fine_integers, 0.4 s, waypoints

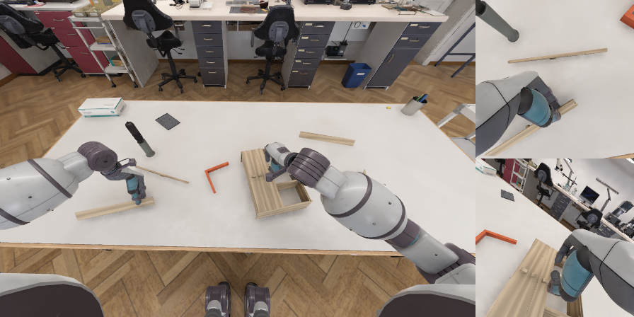R 537 -125 156, 14 5 -99, 97 19 14, 10, tips 24 37 133, 26 80 135, 9 54 93. L 419 436 50, -64 -14 -76, -74 -16 65, 0, tips 22 -48 153, 29 -67 154, 6 -67 155. Base. Camera 166 2 713, 59 1 -81, 2 -100 0
53661,-12488,15598,19484,23648,1982,955,2397,3704,13300,2595,7981,13545,867,5417,9293,41929,43621,5009,19602,-15885,-5896,0,2166,-4774,15324,2946,-6721,15448,602,-6709,15490,0,0,0

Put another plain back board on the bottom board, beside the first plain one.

54888,-9751,18388,13818,26957,4431,1020,2400,3695,13301,2591,7981,13538,866,5422,9309,45788,39515,13286,17741,-17780,-3673,0,2327,-6480,14737,2894,-5723,15042,605,-5952,15205,-8,-11,2
